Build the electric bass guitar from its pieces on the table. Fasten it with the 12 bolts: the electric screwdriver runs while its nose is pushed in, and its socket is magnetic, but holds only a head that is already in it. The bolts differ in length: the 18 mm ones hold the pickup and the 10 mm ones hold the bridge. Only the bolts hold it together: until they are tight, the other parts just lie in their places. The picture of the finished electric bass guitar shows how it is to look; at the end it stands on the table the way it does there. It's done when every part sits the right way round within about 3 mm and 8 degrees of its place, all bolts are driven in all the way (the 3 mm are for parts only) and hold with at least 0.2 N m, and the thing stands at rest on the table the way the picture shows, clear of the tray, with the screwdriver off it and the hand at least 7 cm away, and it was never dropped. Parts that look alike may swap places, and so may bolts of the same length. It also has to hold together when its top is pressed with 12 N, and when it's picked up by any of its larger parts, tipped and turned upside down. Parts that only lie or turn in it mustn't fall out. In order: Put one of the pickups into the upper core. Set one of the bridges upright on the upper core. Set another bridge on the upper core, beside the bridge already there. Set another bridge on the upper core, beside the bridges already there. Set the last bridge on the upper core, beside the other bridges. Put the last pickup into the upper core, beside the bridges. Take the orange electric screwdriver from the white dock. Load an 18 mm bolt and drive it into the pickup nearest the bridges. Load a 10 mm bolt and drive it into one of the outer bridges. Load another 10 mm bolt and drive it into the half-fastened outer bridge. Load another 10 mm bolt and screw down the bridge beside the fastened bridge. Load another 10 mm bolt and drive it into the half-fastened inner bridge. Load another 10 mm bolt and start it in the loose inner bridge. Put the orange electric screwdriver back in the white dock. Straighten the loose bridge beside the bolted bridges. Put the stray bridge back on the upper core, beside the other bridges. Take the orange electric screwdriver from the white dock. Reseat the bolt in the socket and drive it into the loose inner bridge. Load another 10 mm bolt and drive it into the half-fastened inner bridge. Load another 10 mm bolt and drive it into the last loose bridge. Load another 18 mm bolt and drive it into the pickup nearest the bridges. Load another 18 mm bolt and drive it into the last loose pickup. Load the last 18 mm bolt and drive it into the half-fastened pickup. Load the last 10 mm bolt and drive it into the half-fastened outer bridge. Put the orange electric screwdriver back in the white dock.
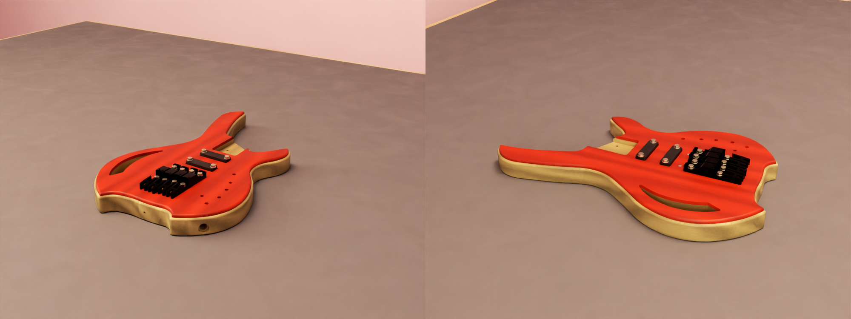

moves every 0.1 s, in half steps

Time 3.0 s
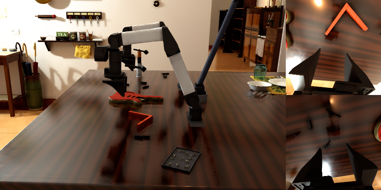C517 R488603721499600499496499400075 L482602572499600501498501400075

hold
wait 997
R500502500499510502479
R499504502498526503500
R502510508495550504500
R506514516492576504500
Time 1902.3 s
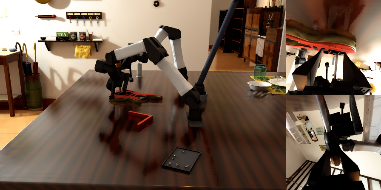C517 R466589653456498410590498456027 L472621641525568569405504530066

hold
hold
hold
hold
hold
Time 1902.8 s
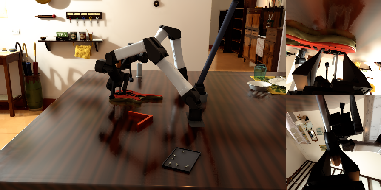C517 R466589653456498410590498456027 L472621641525568569405504530066

hold
hold
hold
hold
hold
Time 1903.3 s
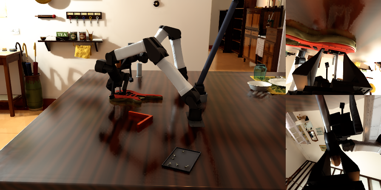C517 R466589653456498410590498456027 L472621641525568569405504530066

hold
hold
hold
hold
hold
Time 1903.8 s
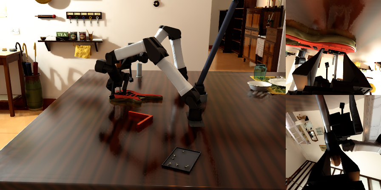C517 R466589653456498410590498456027 L472621641525568569405504530066

hold
hold
hold
hold
hold
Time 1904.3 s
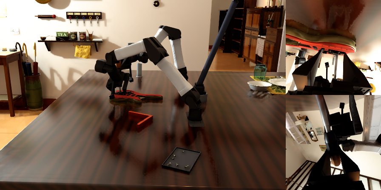C517 R466589653456498410590498456027 L472621641525568569405504530066

hold
hold
hold
hold
hold
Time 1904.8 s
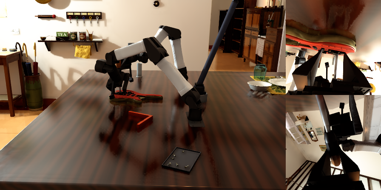C517 R466589653456498410590498456027 L472621641525568569405504530066

hold
hold
hold
hold
hold
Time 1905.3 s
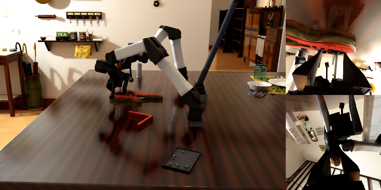C517 R466589653456498410590498456027 L472621641525568569405504530066

hold
hold
hold
hold
hold
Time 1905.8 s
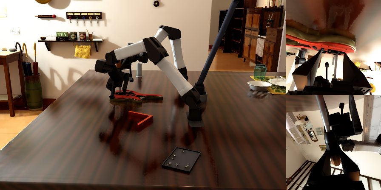C517 R466589653456498410590498457027 L472621641525568569405504530066

hold
hold
hold
hold
hold
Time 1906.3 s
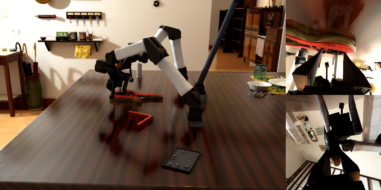C517 R466589653457498410590498457027 L472621641525568569405504530066

hold
hold
hold
hold
hold
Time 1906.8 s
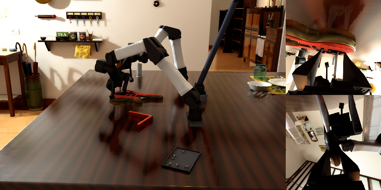C517 R467589653457498410590498457027 L472621641525568569405504530066

hold
hold
hold
hold
hold
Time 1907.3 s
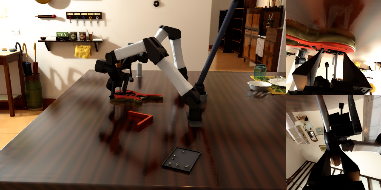C517 R467589653457498410590498457027 L472621641525568569405504530066

hold
hold
hold
hold
hold
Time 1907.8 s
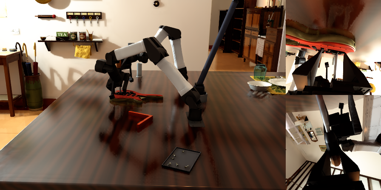C517 R467589653457498410590498457027 L472621641525568570405504530066

hold
hold
hold
hold
hold
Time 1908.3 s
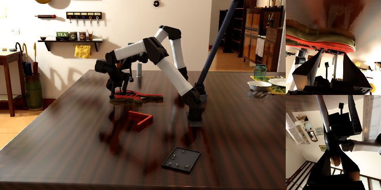C517 R467589653457498410590498457027 L472621641525568570405504530066

hold
hold
hold
hold
hold
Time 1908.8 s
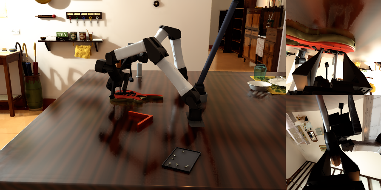C517 R467589653457498410590498457027 L472621641525568570405504530066

hold
hold
hold
hold
hold
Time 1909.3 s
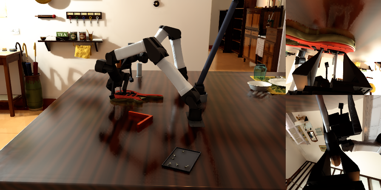C517 R467589653457498410590497457027 L472621641525568570405504530066

hold
hold
hold
hold
L499498504
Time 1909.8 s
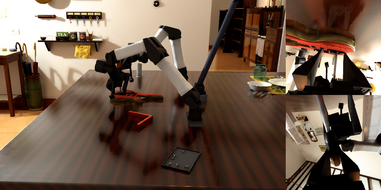C517 R467589653457498410590498457027 L472621641525568570405504530066

L498502506
L496504509
L494506513
L490506515
L489508516
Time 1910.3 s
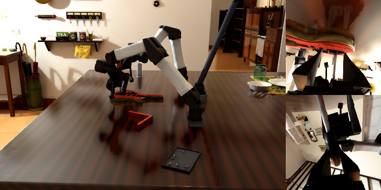C517 R467589653457498410590498457027 L471622642525567570405503530066

L491508513
L496512509
L498514503
L497514501500498500500
L497518498497500501500
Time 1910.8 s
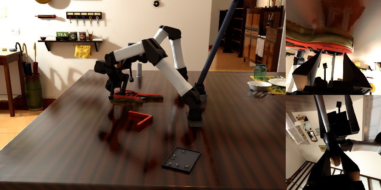C517 R467589653457498410590497457027 L470623643525567570405503530066

L497520493496500499500
L498526489491498499500
L501532484488498496500
L502538480485498497500
L505544475481498496500
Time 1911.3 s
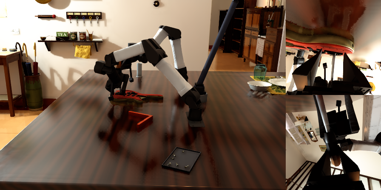C517 R467589653457498410590497457027 L470624644525566571405503530066

L507550469476498496500
L506556463473498496500
L505562457469498496500
L506566453466498496500
L505566450
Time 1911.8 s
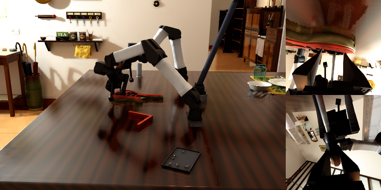C517 R467589653457498410590497457027 L471625645526564572405504531066

L505566447
L505566447462498498500
hold
hold
hold
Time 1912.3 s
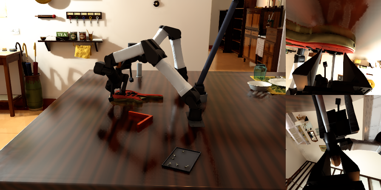C517 R467589653457498410590497457027 L471625645527564572405504531066

hold
hold
hold
hold
hold
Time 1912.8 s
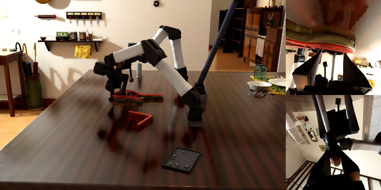C517 R467589653457498410590497457027 L471625645527564572405505531066

hold
hold
hold
hold
hold
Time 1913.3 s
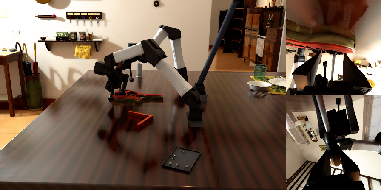C517 R467589653457498410590497457027 L471625645527564573405505531066

hold
hold
hold
hold
hold
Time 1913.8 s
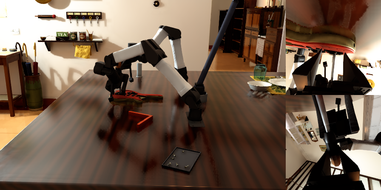C517 R466589653457498410590497457027 L471625645527563573405505531066

hold
hold
hold
hold
hold
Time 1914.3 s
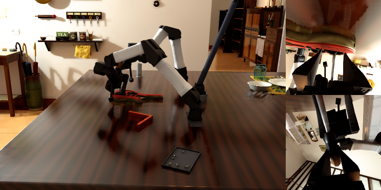C517 R466589653457498410590498457027 L471625645527563573405505531066

hold
hold
hold
hold
hold
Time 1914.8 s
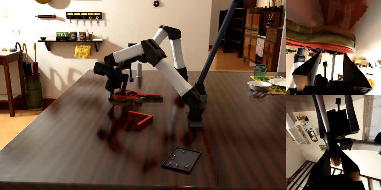C517 R466589653457498410590498457027 L471625645527563573405505531066

hold
hold
hold
hold
hold
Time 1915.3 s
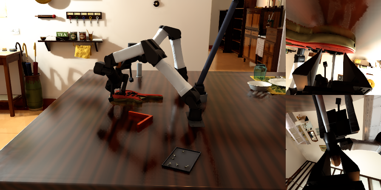C517 R466589653457498410590498457027 L471625645527563573405505531066

hold
hold
hold
hold
hold
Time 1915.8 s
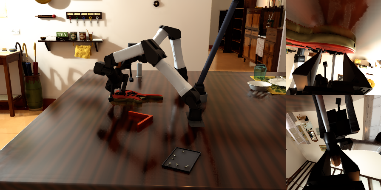C517 R466589653456498410590498457027 L471625645527563573405505531066

hold
hold
hold
hold
hold
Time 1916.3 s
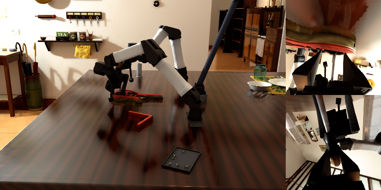C517 R466589653456498410590498456027 L471625645527563573405505531066

hold
hold
hold
hold
hold
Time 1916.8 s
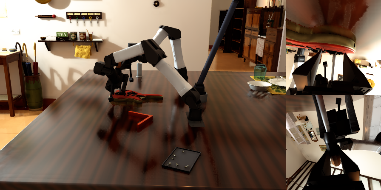C517 R466589653456498410590498456027 L471625645527563573405505531066

hold
hold
hold
hold
hold
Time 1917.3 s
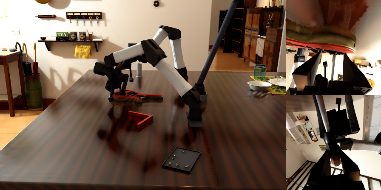C517 R466589653456498410590498456027 L471625645527563573405505531066

hold
hold
hold
hold
hold
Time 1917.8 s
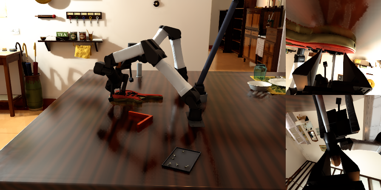C517 R466589653456498410590498456027 L471625645527563573405505531066

hold
hold
hold
hold
hold
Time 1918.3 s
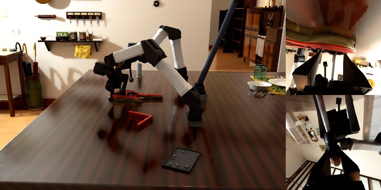C517 R466589653456498410590498456027 L471625645527563573405505531066

hold
hold
hold
hold
hold
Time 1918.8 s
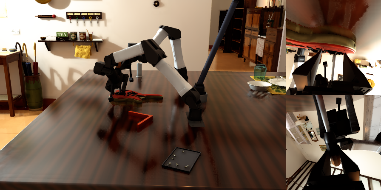C517 R466589653456498410590498456027 L471625645527563573405505531066

hold
hold
hold
hold
hold
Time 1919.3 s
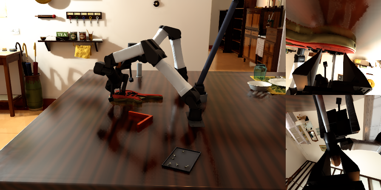C517 R466589653456498410590498456027 L471625645527563573405505531066

hold
hold
hold
hold
hold
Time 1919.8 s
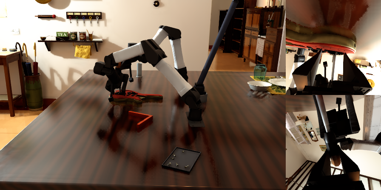C517 R466589653456498410590498456027 L471625645527563573405505531066

hold
hold
hold
hold
hold
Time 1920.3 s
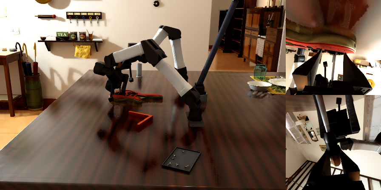C517 R466589653456498410590498456027 L471625645527563573405505531066

hold
hold
hold
hold
hold
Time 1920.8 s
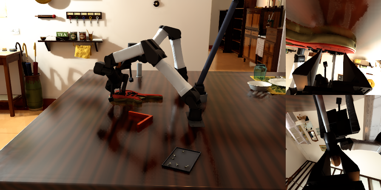C517 R466589653456498410590498456027 L471625645527563573405505531066

hold
hold
hold
hold
L504564445
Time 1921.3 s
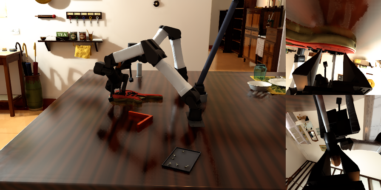C517 R466589653456498410590498456027 L471625645527563573405505531066

hold
hold
hold
hold
hold
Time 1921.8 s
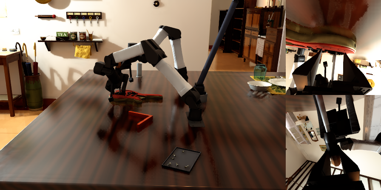C517 R466589653456498410590498456027 L471625645527563573405505531066

hold
hold
hold
hold
hold
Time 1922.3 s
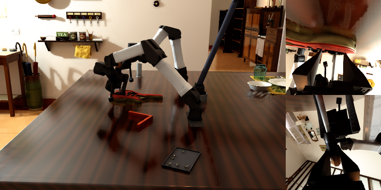C517 R466589653456498410590498456027 L471625645527563573405505531066

hold
hold
hold
hold
hold
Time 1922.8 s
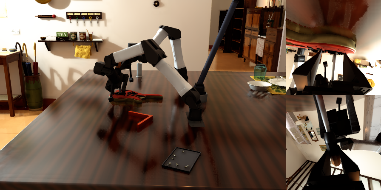C517 R466589653456498410590498456027 L471625645527563573405505531066

hold
hold
hold
hold
hold
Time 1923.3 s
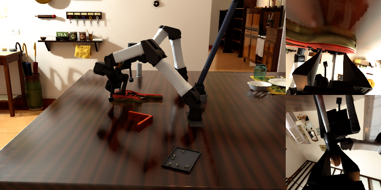C517 R466589653456498410590498456027 L471625645527563573405505531066

hold
hold
hold
hold
hold
